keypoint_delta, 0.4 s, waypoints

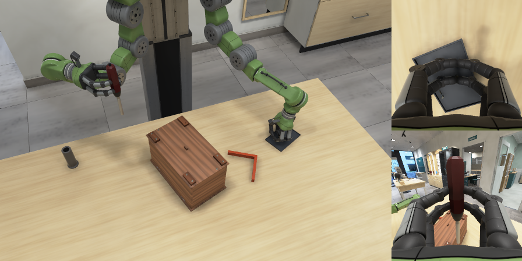R -266 729 823, 90 -8 -42, -42 1 -91, 20, tips 19 -18 145, 18 17 145, -18 18 146, -18 -18 145. L 387 1225 1000, -16 99 -6, -34 0 94, 0, tips 18 6 130, 18 -5 130, -18 -7 129, -18 7 129. Base. Camera 1988, 0 76 65, 100 0 0

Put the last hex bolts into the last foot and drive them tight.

R501501500493499486506499514t499522490i501465480m501466482r501534482 L500485500500499500500499500t500497499i500504498m500503499r500496498 B500500500
